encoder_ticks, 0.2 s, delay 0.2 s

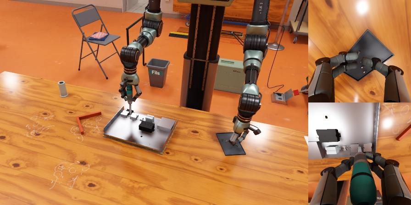R joints -9 5 99 3 -89 93, 370 -268 135, 1 -3 -100, -5 -100 3, 19, tips 0 -18 145, 12 20 146, -12 16 146. L joints 5 4 64 6 -72 149, 392 270 27, -7 -2 -100, 88 -48 -5, 7, tips 0 12 130, 12 -11 131, -12 -11 130. Torso joints 932. Base. Camera 1317 167 827, -78 -26 -57, -32 95 2
1947,2100,3171,2083,1034,3110,19,0,-18,145,12,20,146,-12,16,146,2100,2099,2773,2117,1226,3742,7,0,12,130,12,-11,131,-12,-11,130,932,0,0,2048

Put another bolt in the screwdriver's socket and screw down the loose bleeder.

1947,2099,3165,2081,1041,3110,4,0,6,134,12,-5,135,-12,-2,138,2100,2099,2773,2117,1226,3742,7,0,13,130,12,-11,131,-12,-11,130,932,0,0,2048
